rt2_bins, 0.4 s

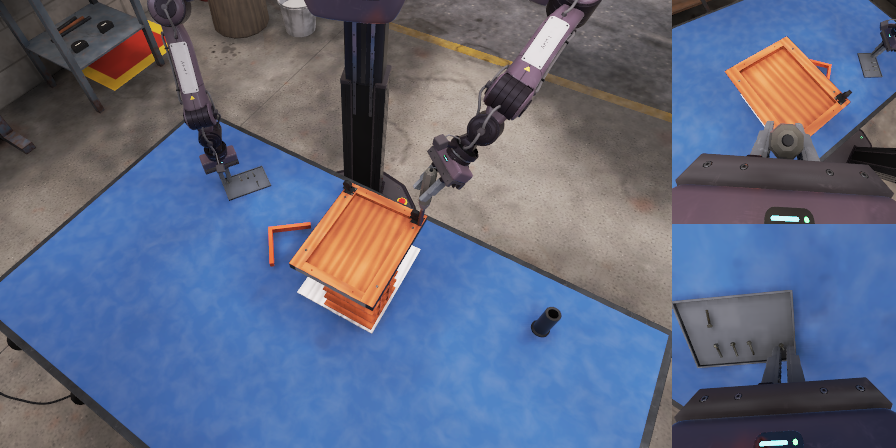R 340 -387 15, 0 0 -100, 60 -80 0, 7. L 505 258 321, 29 -51 -81, -87 -50 0, 29. Base. Camera 1208 247 1186, -54 -16 -83, -23 97 -4

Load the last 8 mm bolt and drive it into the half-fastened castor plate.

0 128 128 128 129 128 128 238 128 128 128 128 128 128 255 128 128 128
